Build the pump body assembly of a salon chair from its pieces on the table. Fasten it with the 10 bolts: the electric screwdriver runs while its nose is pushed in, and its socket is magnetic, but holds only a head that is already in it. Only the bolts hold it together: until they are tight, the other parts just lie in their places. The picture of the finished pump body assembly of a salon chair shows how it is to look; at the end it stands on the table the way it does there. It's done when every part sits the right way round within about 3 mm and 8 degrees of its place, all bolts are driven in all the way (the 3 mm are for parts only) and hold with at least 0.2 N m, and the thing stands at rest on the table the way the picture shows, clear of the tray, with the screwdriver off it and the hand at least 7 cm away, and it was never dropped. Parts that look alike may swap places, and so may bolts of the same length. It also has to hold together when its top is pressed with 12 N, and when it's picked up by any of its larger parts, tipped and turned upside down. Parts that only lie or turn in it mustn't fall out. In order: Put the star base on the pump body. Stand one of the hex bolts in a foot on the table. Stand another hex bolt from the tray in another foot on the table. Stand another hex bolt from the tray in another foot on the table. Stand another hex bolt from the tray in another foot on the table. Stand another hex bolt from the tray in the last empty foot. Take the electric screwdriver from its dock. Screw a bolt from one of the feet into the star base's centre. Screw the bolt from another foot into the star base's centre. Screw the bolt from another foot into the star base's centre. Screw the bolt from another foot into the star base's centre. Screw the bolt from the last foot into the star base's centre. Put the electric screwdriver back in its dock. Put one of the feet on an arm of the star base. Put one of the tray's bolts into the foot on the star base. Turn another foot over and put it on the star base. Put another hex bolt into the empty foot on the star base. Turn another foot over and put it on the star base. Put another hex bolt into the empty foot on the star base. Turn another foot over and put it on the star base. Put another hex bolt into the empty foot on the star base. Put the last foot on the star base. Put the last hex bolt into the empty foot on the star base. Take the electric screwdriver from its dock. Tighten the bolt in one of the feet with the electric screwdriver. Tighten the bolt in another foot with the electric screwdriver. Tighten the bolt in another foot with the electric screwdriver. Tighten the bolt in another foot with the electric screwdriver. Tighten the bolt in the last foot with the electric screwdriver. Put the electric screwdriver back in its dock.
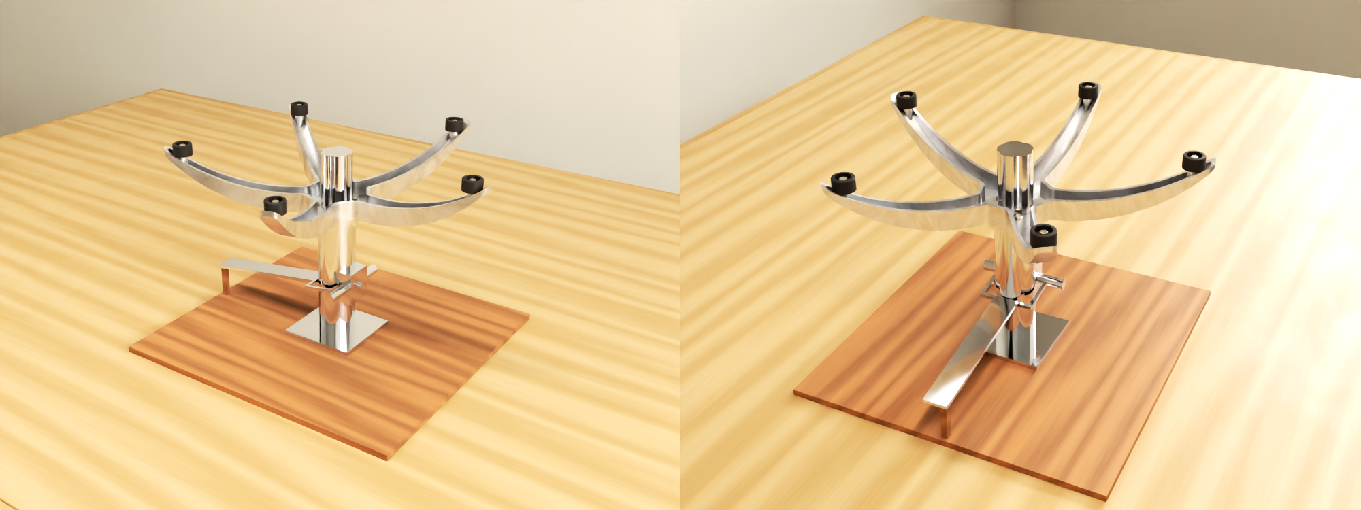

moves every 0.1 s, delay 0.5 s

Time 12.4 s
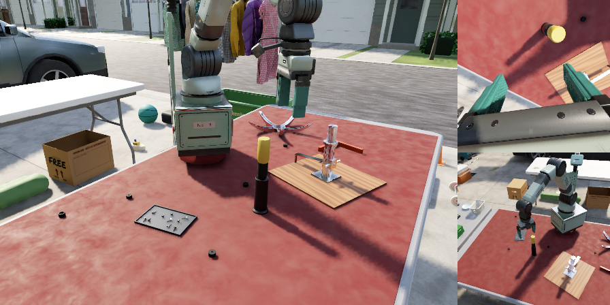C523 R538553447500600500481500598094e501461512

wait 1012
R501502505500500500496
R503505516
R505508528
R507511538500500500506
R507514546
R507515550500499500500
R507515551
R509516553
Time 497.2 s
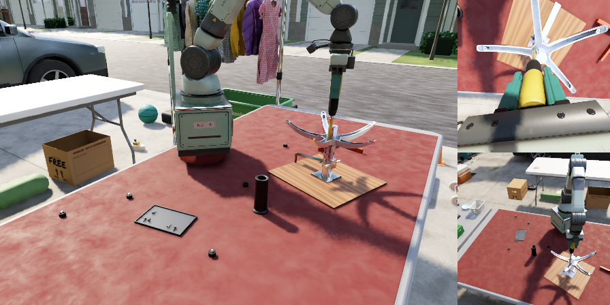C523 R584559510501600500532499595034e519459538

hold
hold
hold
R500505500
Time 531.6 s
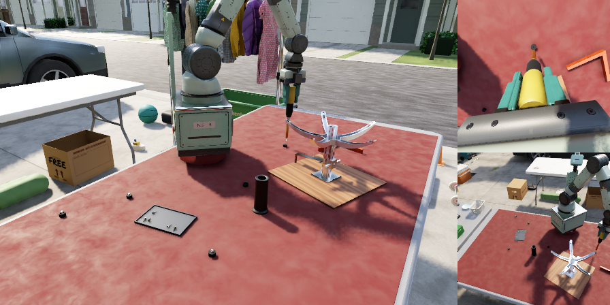C523 R564583586499600500593501536034e518460573

hold
hold
hold
hold
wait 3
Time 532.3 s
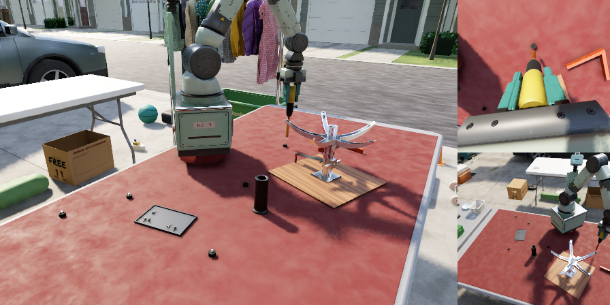C523 R564583585499600500593501536034e518459572

hold
hold
hold
hold
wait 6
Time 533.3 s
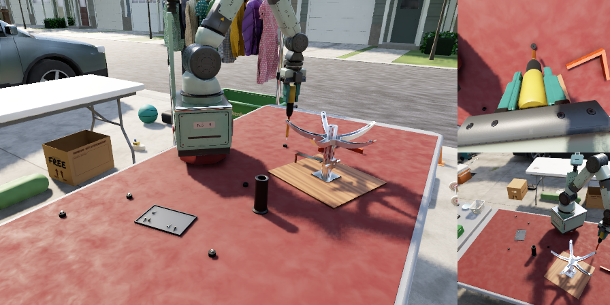C523 R564583585499600500593501536034e518459572

hold
hold
hold
hold
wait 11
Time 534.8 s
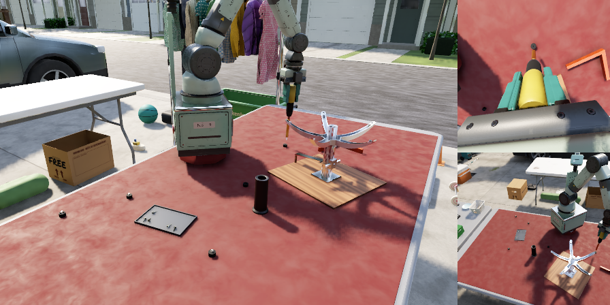C523 R564583585499600500593501536034e518459572

hold
hold
hold
hold
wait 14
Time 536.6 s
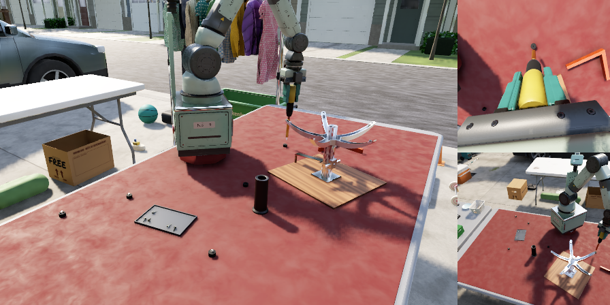C523 R564583585499600500593501536034e518459572

hold
hold
hold
hold
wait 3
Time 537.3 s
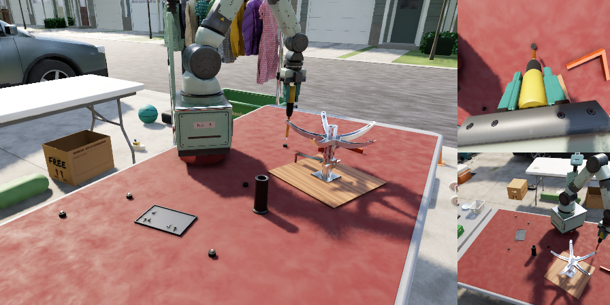C523 R564583585499600500593501536034e518459572

hold
hold
hold
hold
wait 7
